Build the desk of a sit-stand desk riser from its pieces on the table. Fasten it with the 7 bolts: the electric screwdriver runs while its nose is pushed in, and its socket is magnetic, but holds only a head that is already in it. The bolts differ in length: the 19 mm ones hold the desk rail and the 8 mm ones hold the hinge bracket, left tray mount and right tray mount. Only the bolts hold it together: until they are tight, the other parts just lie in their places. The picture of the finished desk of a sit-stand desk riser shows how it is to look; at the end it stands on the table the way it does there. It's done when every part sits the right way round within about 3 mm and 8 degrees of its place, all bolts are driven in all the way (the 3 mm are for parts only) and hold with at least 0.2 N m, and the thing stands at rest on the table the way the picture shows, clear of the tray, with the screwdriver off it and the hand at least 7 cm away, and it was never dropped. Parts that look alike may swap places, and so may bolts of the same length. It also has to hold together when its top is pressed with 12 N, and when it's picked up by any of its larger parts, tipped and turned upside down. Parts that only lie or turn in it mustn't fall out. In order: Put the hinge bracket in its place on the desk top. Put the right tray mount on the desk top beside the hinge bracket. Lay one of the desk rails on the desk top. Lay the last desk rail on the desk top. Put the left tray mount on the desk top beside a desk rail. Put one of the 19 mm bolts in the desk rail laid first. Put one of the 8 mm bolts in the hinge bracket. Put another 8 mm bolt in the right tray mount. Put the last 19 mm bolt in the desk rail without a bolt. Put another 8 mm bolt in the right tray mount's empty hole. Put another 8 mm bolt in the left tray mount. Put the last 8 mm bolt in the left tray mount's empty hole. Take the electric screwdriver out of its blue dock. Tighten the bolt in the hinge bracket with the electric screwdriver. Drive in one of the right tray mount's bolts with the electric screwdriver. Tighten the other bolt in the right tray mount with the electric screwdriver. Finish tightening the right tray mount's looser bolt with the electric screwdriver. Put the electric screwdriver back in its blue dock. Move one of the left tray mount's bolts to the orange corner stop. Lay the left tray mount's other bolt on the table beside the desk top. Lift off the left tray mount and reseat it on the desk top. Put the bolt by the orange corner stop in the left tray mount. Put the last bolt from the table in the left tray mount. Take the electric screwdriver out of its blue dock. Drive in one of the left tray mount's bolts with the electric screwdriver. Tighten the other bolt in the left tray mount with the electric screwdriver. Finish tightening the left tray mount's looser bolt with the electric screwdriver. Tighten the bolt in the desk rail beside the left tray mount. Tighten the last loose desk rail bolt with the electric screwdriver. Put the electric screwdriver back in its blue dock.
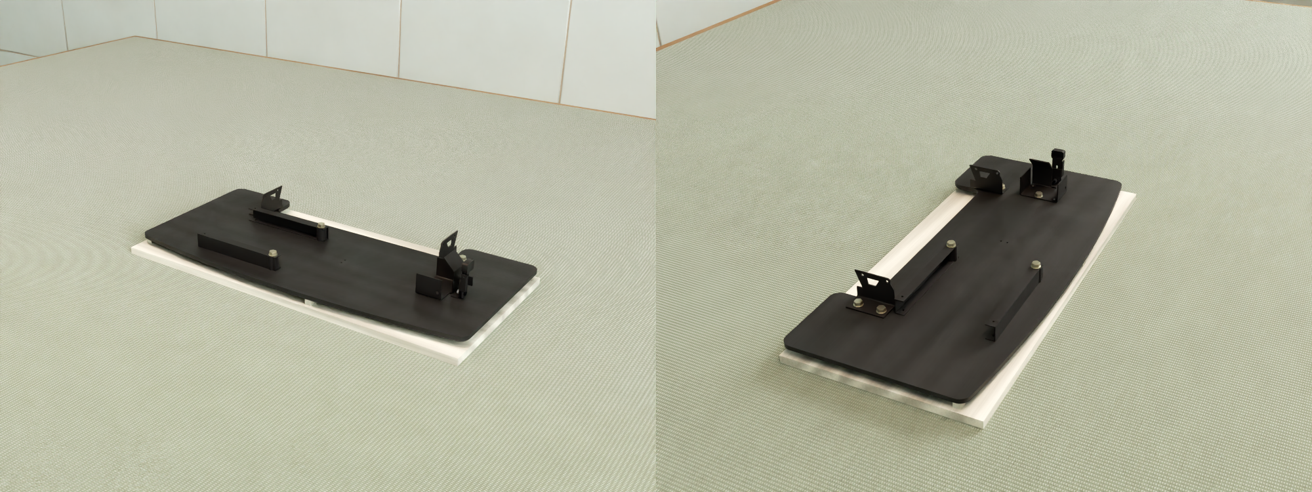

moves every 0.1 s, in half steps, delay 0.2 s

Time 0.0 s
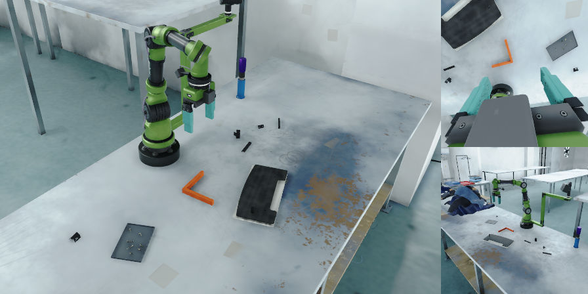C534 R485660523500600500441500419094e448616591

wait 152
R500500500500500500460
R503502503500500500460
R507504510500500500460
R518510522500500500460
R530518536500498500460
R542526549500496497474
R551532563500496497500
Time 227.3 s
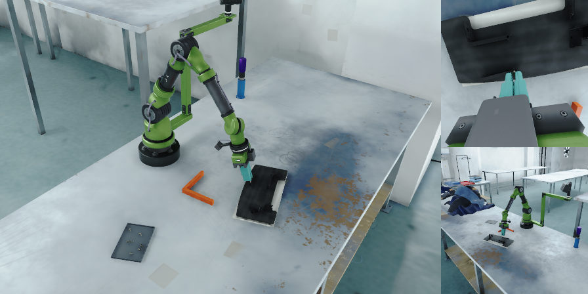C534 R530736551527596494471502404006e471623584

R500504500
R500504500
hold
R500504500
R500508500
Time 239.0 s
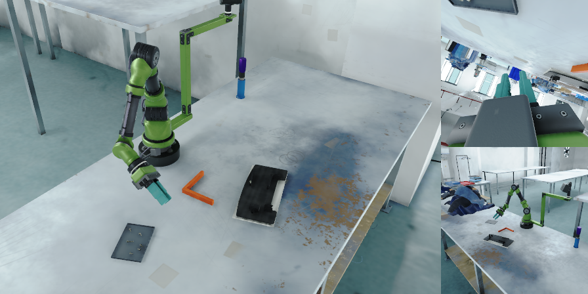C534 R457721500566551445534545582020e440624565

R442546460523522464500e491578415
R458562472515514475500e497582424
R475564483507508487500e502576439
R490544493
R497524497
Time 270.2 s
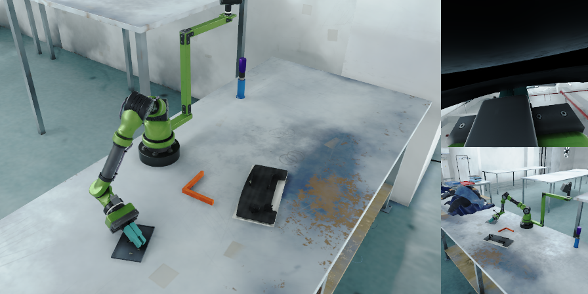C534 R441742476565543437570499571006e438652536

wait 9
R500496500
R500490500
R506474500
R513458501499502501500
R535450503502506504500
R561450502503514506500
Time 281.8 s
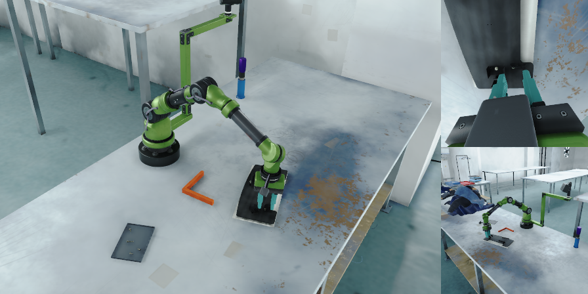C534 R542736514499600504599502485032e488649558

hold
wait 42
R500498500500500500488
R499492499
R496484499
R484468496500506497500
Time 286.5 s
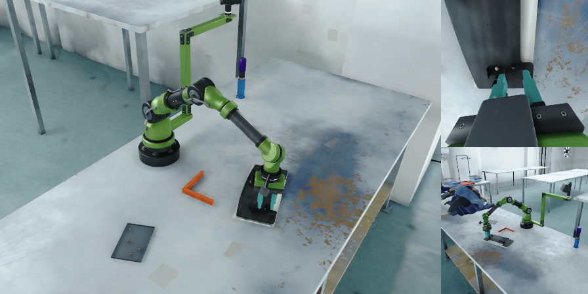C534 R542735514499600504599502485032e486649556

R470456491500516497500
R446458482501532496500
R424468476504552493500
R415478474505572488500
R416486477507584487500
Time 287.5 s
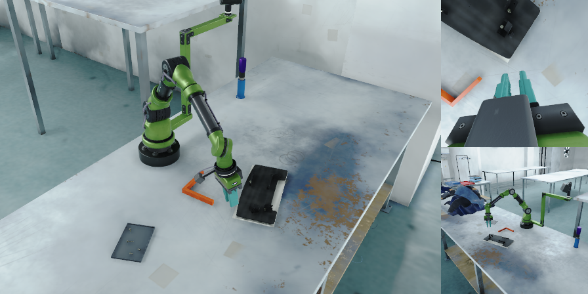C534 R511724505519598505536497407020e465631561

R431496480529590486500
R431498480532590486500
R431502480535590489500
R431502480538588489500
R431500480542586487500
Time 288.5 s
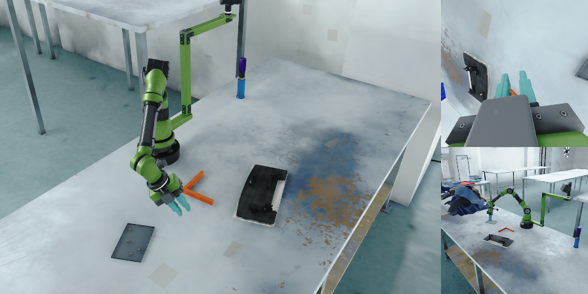C534 R473723494553585506415553492020e451631555

R438500481556572489500
R438502481556568489500
R438504481556564489500
R436506481556560489500
R431510480553554489500
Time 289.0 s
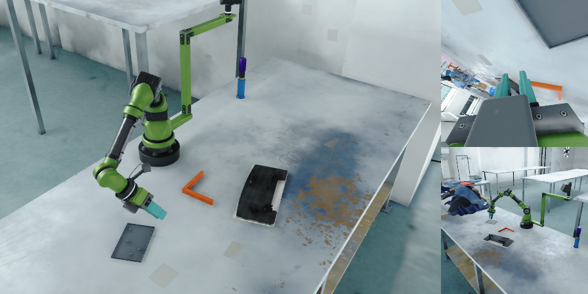C534 R455724488566575507445542572020e444639546

R427522479548548492500e466562458
R428534477541538494500e478576453
R441552481530526495500e488586454
R460564487517516496500
R481550494507508498500e494550480
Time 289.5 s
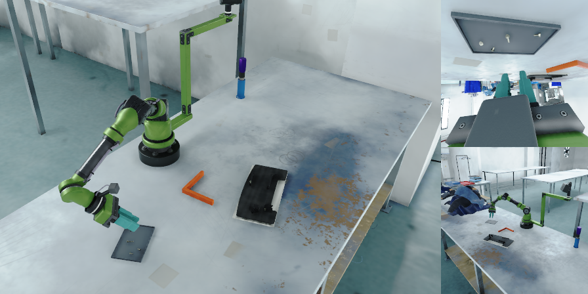C534 R435730483575566507487504599020e436655535

R494528497
R499516499
R499510499
hold
hold
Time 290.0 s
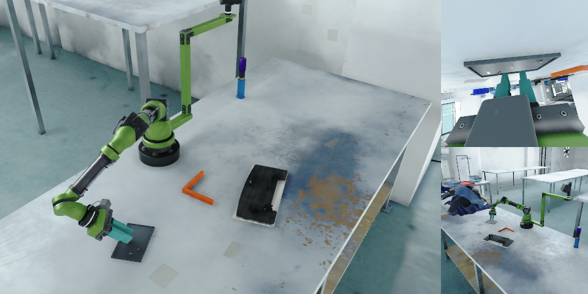C534 R431740482576564507492499600020e434667529

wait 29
R500500500500500500492
R500504500
R501508499
R501510499
R500510500
R500508500
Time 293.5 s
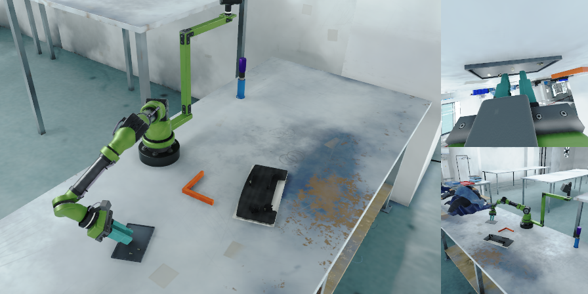C534 R431741481576564507492499600019e434668529

R500506500500500500488
hold
hold
hold
hold
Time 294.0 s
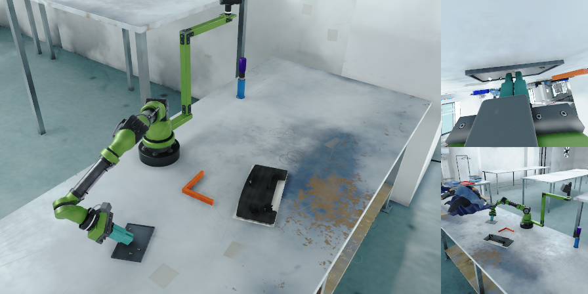C534 R432743481576564506492499600006e433669529

hold
hold
hold
hold
Re475482510
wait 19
R501500501
R500496500
R500486500
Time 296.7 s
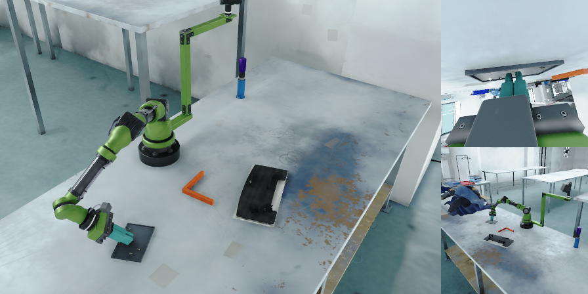C534 R432743481576564506492499600006e430667530

R501466501e512482505
R513450507497498500500
R538436521489492500500
R558434534480484501500
R574452544472476501500
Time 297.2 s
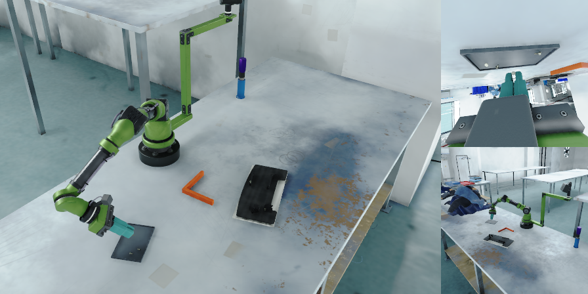C534 R434734483576565506491501600006e433662531

R584474548463468501500
R588488552452458502500
R590494553445452504500
R590498553442448504500
R590500553441444505500
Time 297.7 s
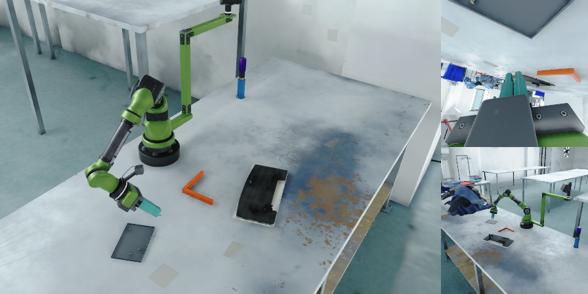C534 R456725495573568504463535586006e446641544

R591500551441444505500
R591498551441444505500
R590498550442442507500
R590498550444442508500
R590498550444442508500
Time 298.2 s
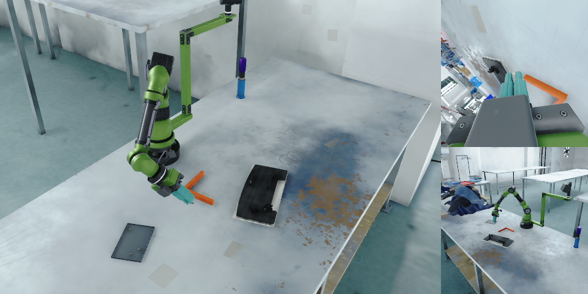C534 R481725510568573501429566525006e454628560

R590498550444440508500
R590498550445440509500
R591500549447440511500
R590502550448438509500
R588502552451438509500
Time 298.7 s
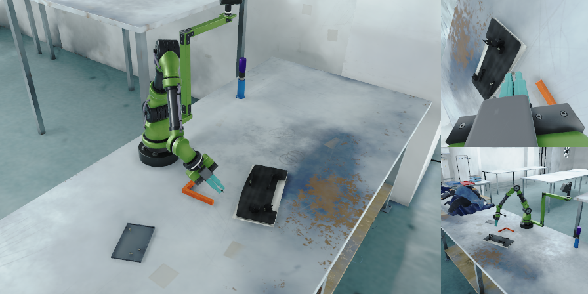C534 R506724523562579497432552449006e458622574

R590500553454444509500
R591502551459450509500e531502523
R588508552469460507500
R581520548478470507500
R570538542486480503500
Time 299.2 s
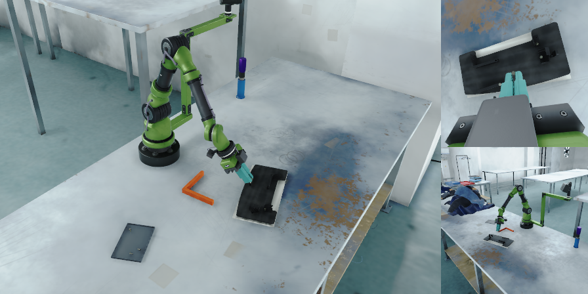C534 R532725538556582494469514406006e464621581

R552546535492488500500
R528538517
R509526502
R501514499500500500500
R501506499
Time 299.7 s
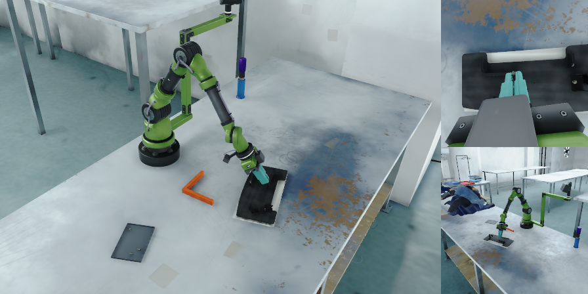C534 R546735546555583493482504402006e474626578

hold
R500502500
hold
hold
hold
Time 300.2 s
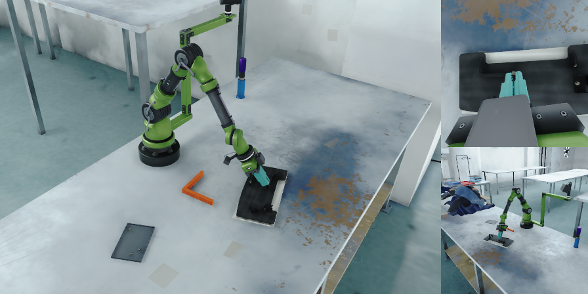C534 R546736546555583493482504402006e475627577

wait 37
R497500500
R494500500
hold
hold
R500502500
hold
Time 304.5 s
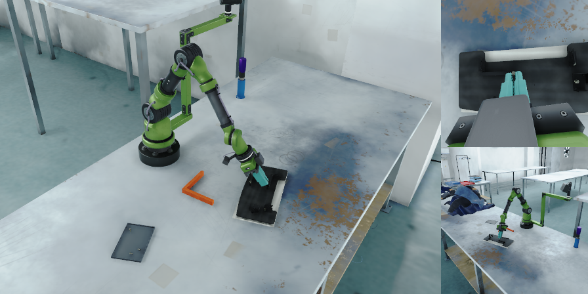C534 R545736546555583493482504402006e475627577

R500504500
R500504500
R500504500
hold
R500506500
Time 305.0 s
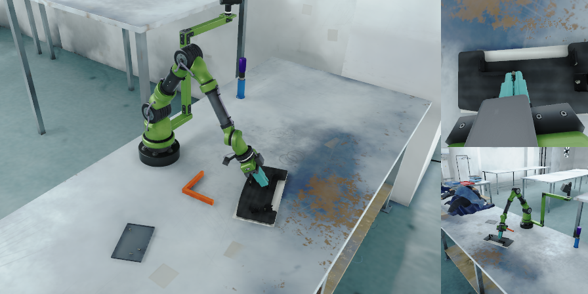C534 R545737546555583493482504402006e475627576

R500508500
R500500500500500500500
hold
hold
hold
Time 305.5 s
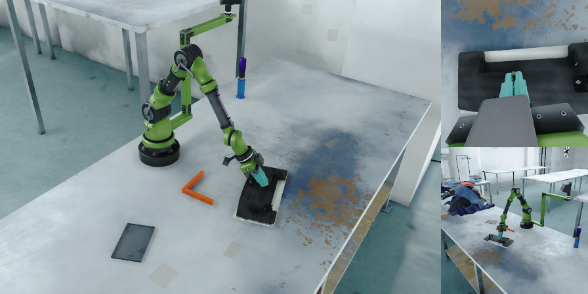C534 R545737546556583493482504402006e475627576

hold
hold
hold
hold
hold
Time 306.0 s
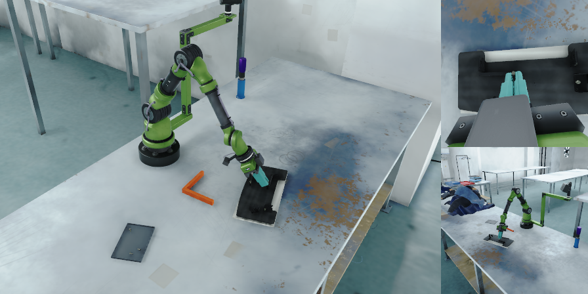C534 R545737546555583493482504402006e475627576

hold
hold
hold
R500498500
hold
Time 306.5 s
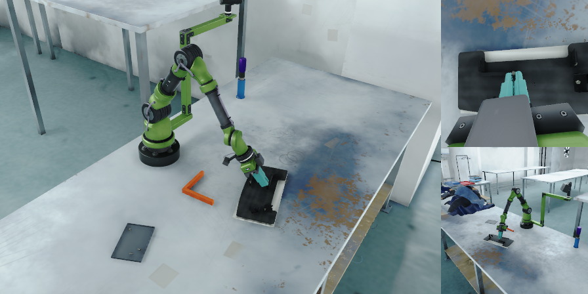C534 R545737546555583493482504402006e475627576

hold
R499500499
hold
hold
R500502500
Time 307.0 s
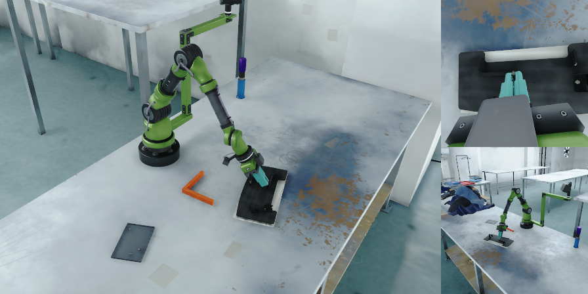C534 R545737546555583493482504402006e475627576

R500504500
R499504501
R499506501
R500508500
R499510501
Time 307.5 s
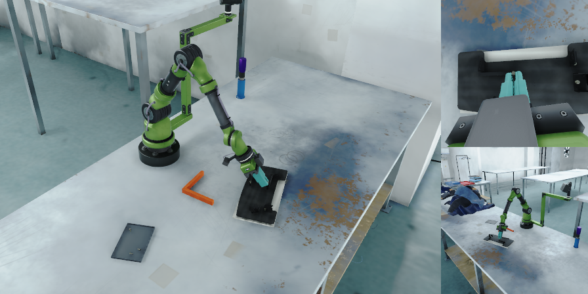C534 R545737546556583493482504402006e475627576

R500500500500500500500
hold
hold
hold
hold
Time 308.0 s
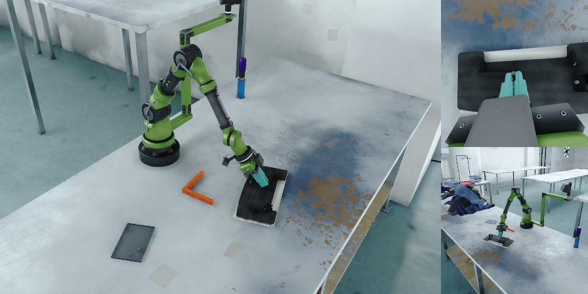C534 R545737546556582493482504402006e474627575

hold
hold
hold
hold
hold
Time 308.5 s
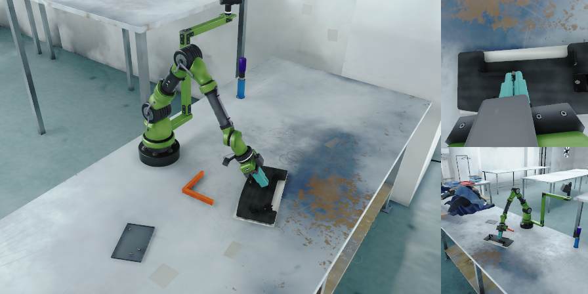C534 R545737546556583493482504402006e475627575

hold
R500498500
hold
R499498501
R497500503
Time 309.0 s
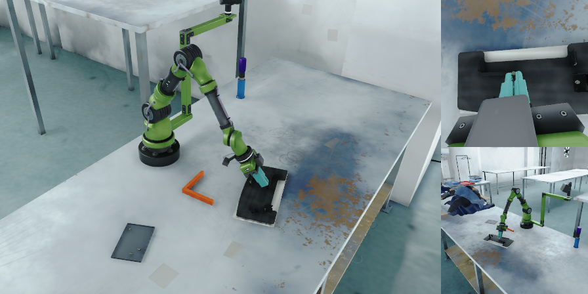C534 R545737546556582493482504402006e474627575

hold
R500502500
hold
R500504500
R500504500
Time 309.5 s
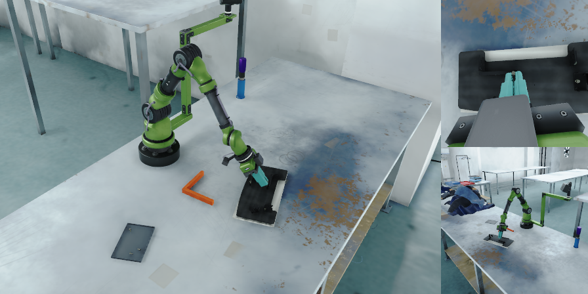C534 R545737546556582493482504402006e474627576

R500506500
R500508500
R500500500500500500500
hold
hold
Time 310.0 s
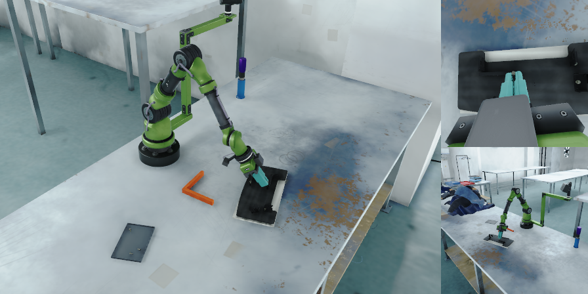C534 R545737546557582493483504402006e474627575

hold
hold
hold
hold
hold
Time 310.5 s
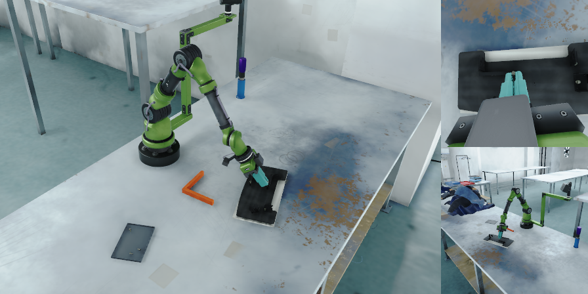C534 R545737546557582493483504402006e474627575

hold
hold
hold
R500498500
hold
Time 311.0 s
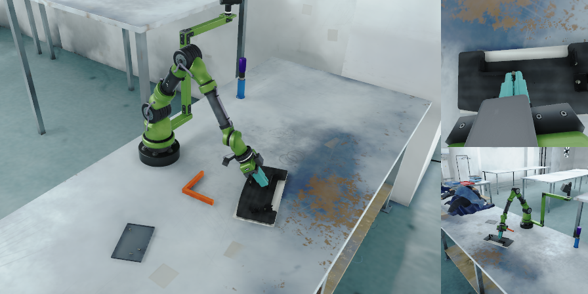C534 R545737546557582493483504402006e474627575

hold
R497500500
hold
hold
R500502500
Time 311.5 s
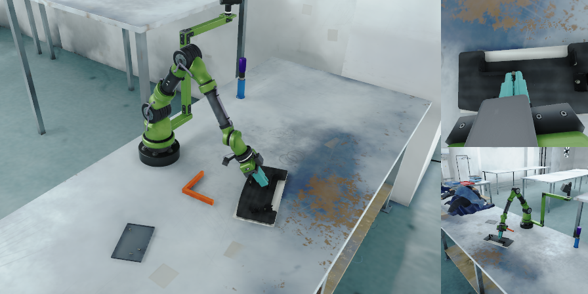C534 R545737546556582493483504402006e474627575

R500504500
R500504500
R500506500
R500508500
R500510500
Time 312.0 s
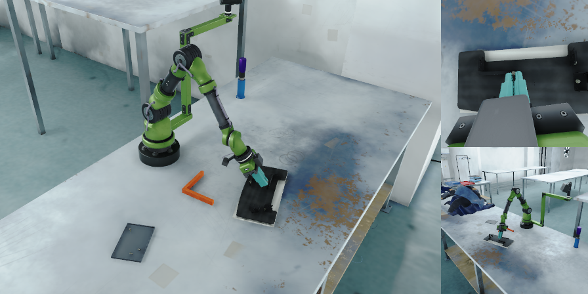C534 R545737546557582493483504402006e474627575

R500500500500500500500
hold
hold
hold
hold
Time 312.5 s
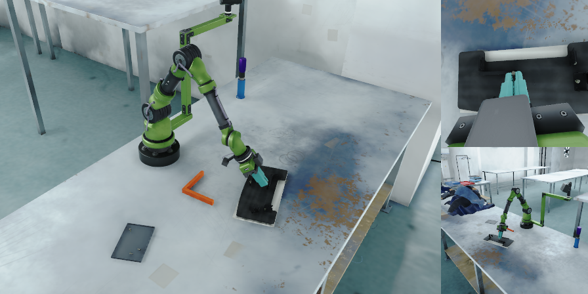C534 R545737546557582493482504402006e474627575

hold
hold
hold
hold
hold
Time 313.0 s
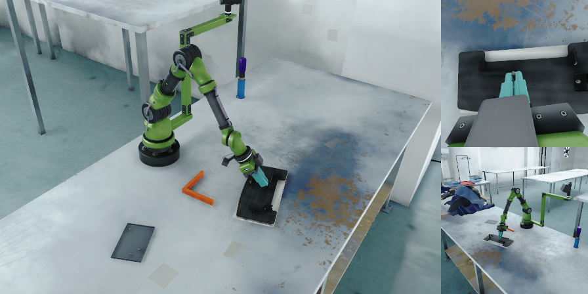C534 R545737546557582493483504402006e474627575

hold
R500498500
R501498499
R504500498
hold
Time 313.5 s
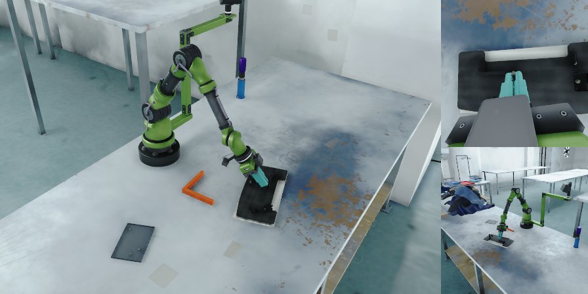C534 R545737546557582493483504402006e474627575

hold
hold
R500502500
hold
R500504500
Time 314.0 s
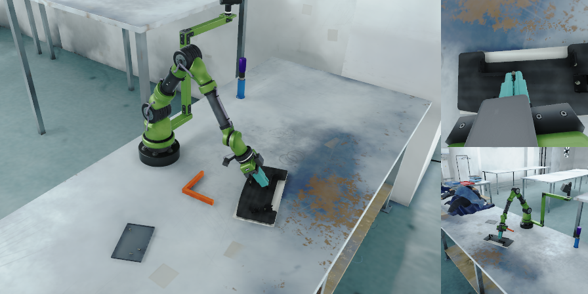C534 R546737546557582493483504402006e474627575

R500504500
R500506500
R500506500
R500506500
R500506500
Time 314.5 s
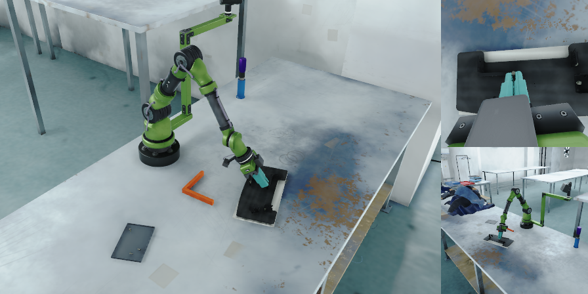C534 R546738546557582493483504402006e475628574

hold
R503502500
R504502498
hold
hold
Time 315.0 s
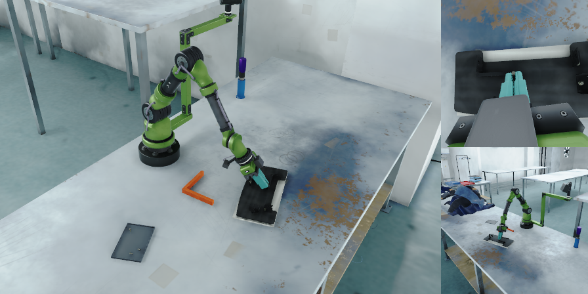C534 R546739546557582493483504402006e476629574

R501502499
hold
R500502500
hold
Re512500514
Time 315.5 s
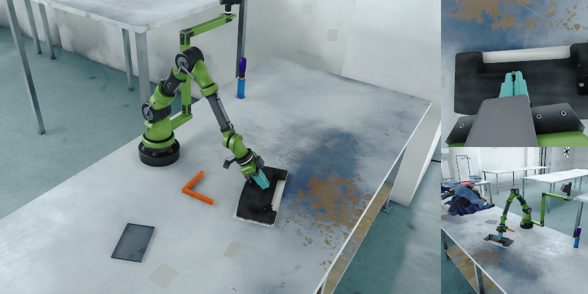C534 R546740546557582493483504402006e476629574

hold
hold
hold
hold
hold
